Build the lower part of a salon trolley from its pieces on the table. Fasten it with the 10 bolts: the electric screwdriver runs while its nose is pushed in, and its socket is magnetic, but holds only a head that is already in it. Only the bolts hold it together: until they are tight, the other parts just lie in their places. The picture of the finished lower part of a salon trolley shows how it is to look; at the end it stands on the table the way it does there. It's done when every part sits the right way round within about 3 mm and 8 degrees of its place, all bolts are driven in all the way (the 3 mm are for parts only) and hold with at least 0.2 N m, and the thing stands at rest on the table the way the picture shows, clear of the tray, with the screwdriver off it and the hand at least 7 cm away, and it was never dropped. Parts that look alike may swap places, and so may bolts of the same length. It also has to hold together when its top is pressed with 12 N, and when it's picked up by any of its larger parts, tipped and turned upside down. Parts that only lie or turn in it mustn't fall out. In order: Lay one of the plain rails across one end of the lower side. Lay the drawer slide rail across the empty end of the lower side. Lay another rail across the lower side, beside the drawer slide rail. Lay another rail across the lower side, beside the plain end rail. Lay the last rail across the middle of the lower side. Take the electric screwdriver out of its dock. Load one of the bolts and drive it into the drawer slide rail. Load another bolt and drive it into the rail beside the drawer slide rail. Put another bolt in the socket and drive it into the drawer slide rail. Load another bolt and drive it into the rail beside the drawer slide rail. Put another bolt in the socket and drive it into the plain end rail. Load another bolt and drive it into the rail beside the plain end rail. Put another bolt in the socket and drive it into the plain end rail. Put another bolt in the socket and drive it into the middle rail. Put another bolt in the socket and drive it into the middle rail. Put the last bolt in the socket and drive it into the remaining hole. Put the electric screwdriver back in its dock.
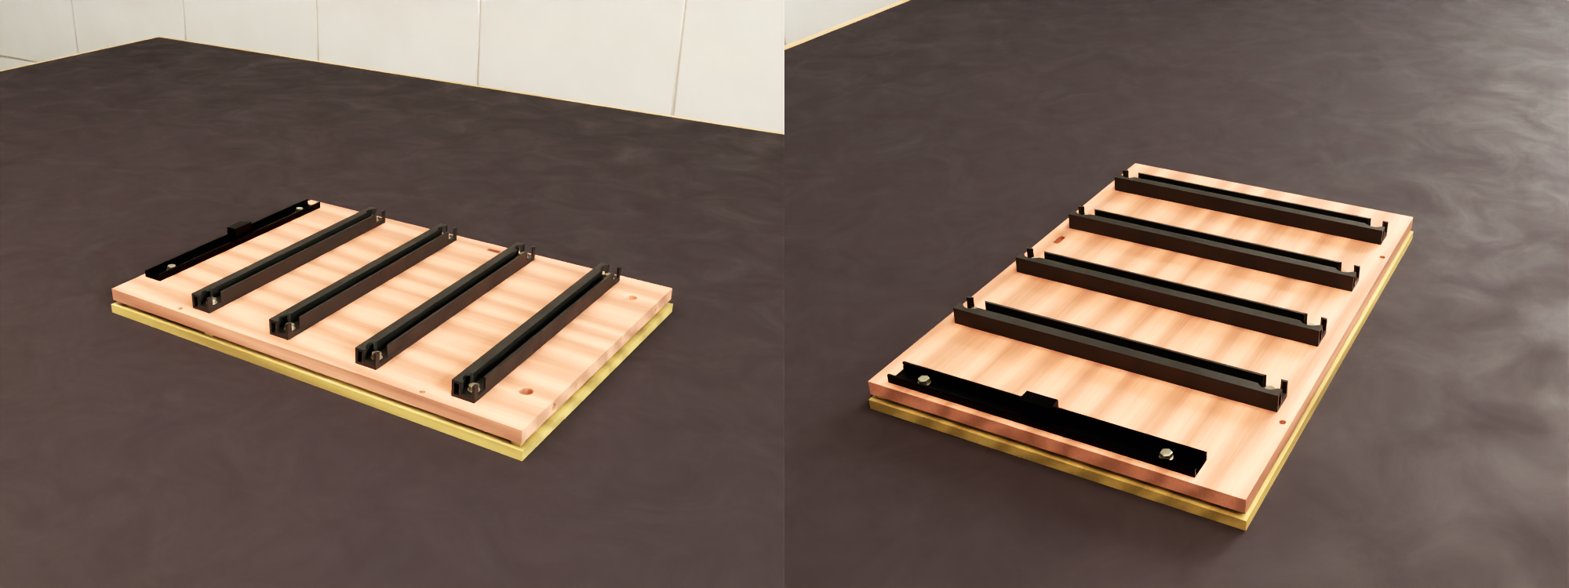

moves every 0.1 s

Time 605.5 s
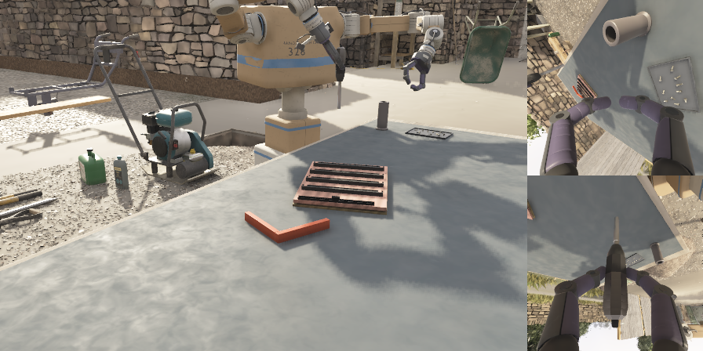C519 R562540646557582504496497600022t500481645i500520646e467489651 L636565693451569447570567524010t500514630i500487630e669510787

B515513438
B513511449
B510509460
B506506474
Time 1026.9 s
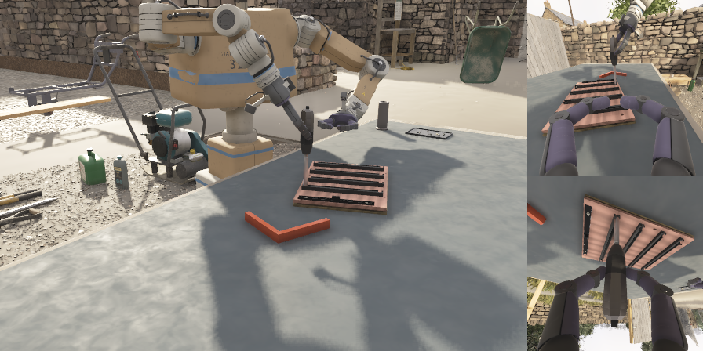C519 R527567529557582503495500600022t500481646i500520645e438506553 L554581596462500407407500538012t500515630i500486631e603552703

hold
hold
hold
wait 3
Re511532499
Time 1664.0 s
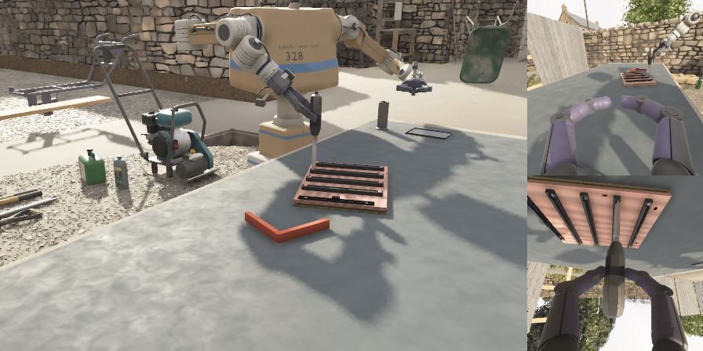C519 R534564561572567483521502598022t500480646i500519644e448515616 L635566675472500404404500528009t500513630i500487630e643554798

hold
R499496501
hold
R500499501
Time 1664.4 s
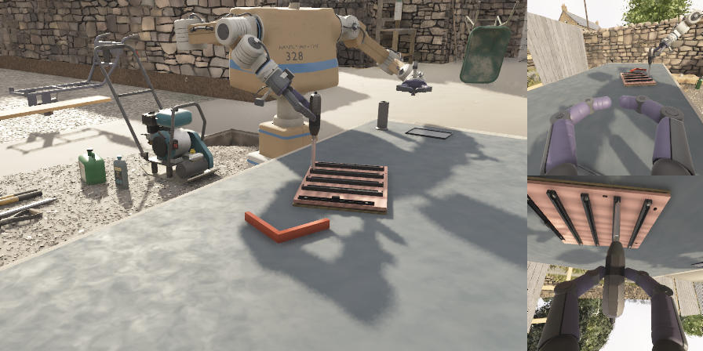C519 R534564561572567483521502598022t500480646i500519644e448515617 L635566675472500404404500528009t500513630i500487630e643554798

R501500501
hold
hold
R499498502
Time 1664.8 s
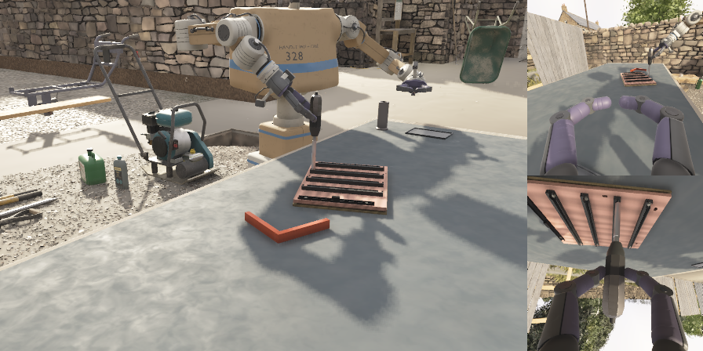C519 R534564561572567483521502598022t500480646i500519644e448515616 L635566675472500404404500528009t500513630i500487630e643554798

hold
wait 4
R500499501
R500501501
R500503502
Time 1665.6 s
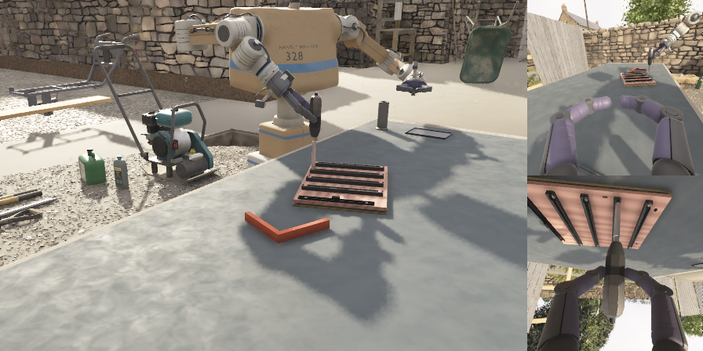C519 R534565561572567483521502598022t500480646i500519644e448515616 L635566675472500404404500528009t500513630i500487630e643554798

R499504502
R499504501
R499506501
hold
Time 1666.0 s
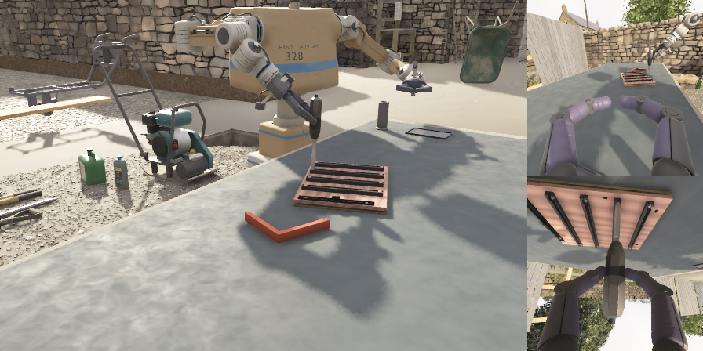C519 R534566561573567483521502598022t500480646i500519644e448516617 L635566675472500404404500528009t500513630i500487630e643554798

hold
hold
hold
R499504502
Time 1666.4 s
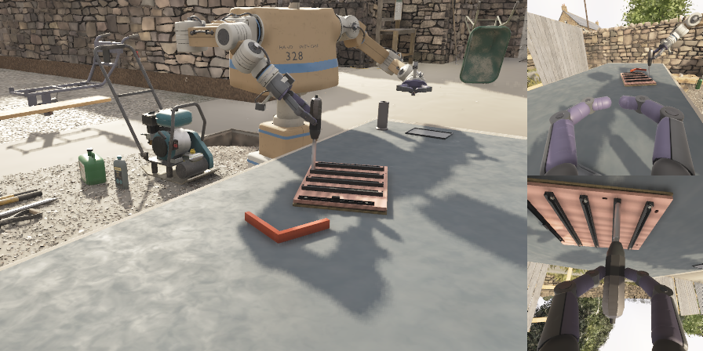C519 R535566561573567483521502598022t500480646i500519644e448516617 L635566675472500404404500528009t500513630i500487630e643554798

hold
hold
R498504501
hold
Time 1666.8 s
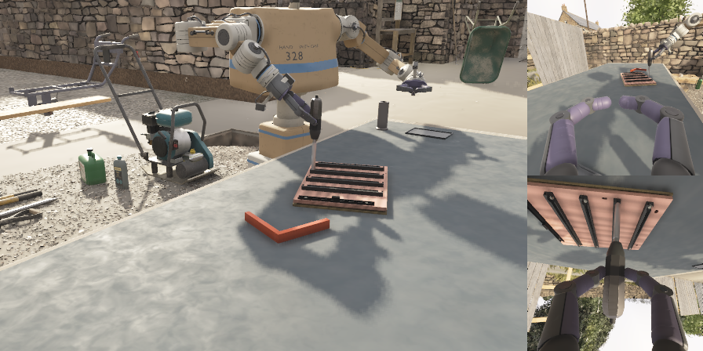C519 R535567561573567483521502598022t500480646i500519644e448516617 L635566675472500404404500528009t500513630i500487630e643554798

hold
R499504502
hold
hold
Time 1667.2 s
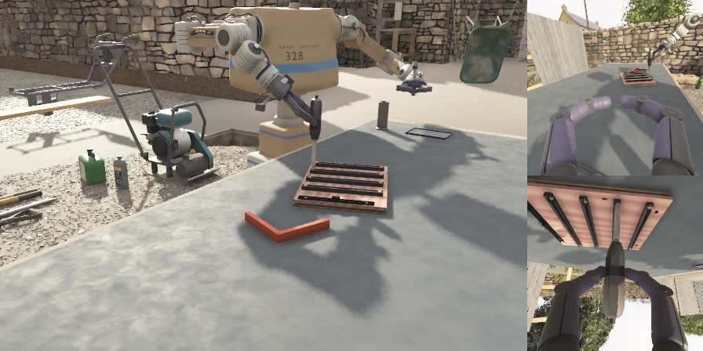C519 R535567561573567483521502598022t500480646i500519644e448516617 L635566675472500404404500528009t500513630i500487630e643554798

R499504501
hold
hold
R498504502
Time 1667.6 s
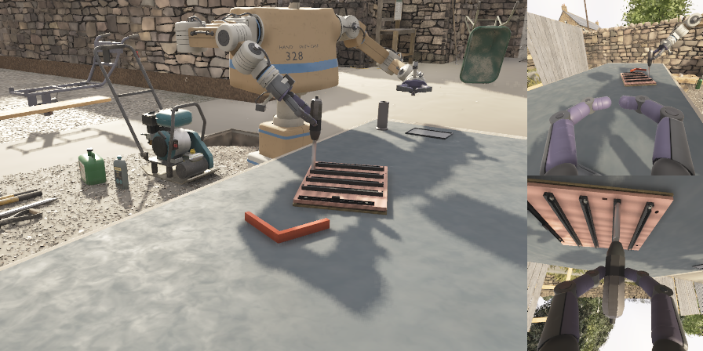C519 R535567561573567483521502598022t500480646i500519644e448516616 L635566675472500404404500528009t500513630i500487630e643554798

hold
hold
R499504501
hold
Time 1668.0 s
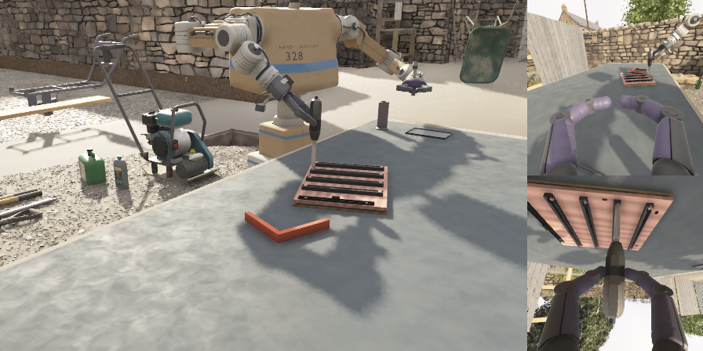C519 R534567561573567483521502598022t500480646i500519644e448517617 L635566675472500404404500528009t500513630i500487630e643554798

hold
R499504502
hold
hold
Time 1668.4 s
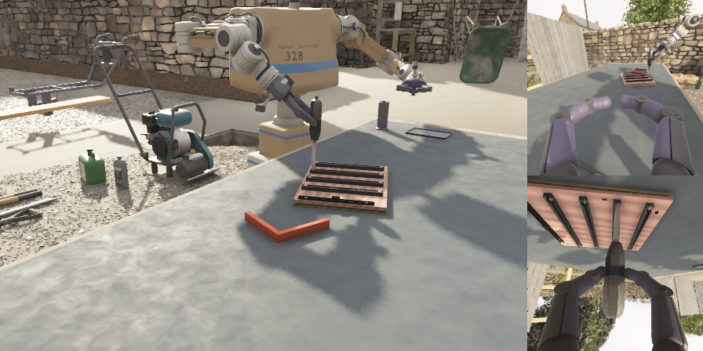C519 R535567561573567483521502598022t500480646i500519644e448517617 L635566675472500404404500528009t500513630i500487630e643554798

R498504501
hold
hold
R499504502
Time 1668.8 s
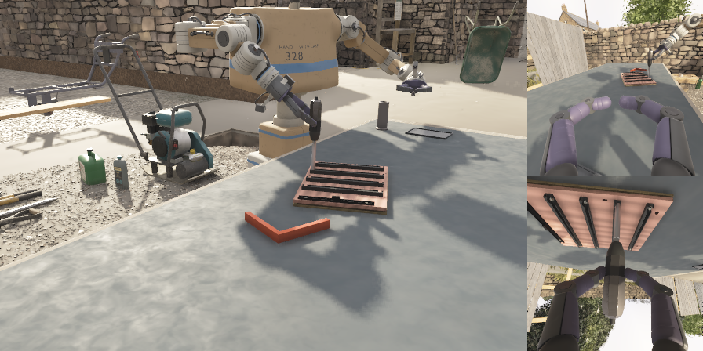C519 R534567561573567483521502598022t500480646i500519644e448517617 L635566675472500404404500528009t500513630i500487630e643554798

hold
hold
R499504501
Ri500457473
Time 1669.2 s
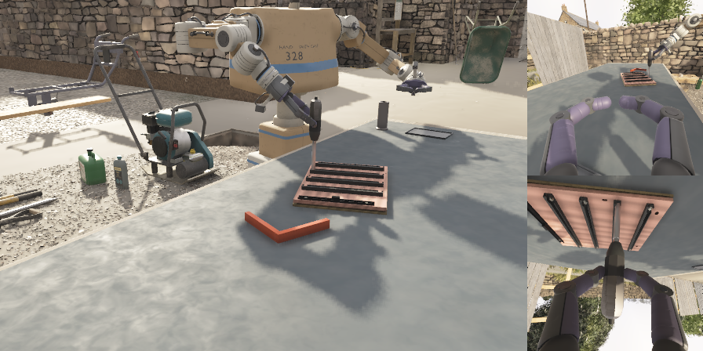C519 R535568561573567483520502598022t500478647i500517643e448517617 L635566675472500404404500528009t500513630i500487630e643554798

R499504502i500459475
Ri500458473
hold
hold
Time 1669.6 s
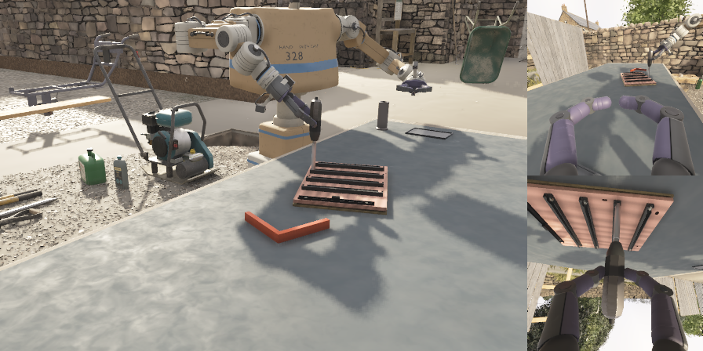C519 R535568561573567483521502598022t500479646i500518644e448517617 L635566675472500404404500528009t500513630i500487630e643554798

hold
hold
Re511530498
hold
